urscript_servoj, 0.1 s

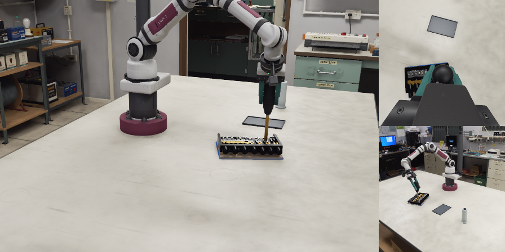R joints 15 43 77 1 89 -152, 447 -15 157, -8 47 -88, 99 17 0, 36. Camera 661 -1350 532, -32 89 -33, 94 34 1
servoj([0.2696, 0.7589, 1.3424, 0.0118, 1.5463, -2.6460])
rq_move(140)

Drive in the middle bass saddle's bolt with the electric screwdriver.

servoj([0.2682, 0.7620, 1.3500, 0.0166, 1.5297, -2.6428])
rq_move(254)
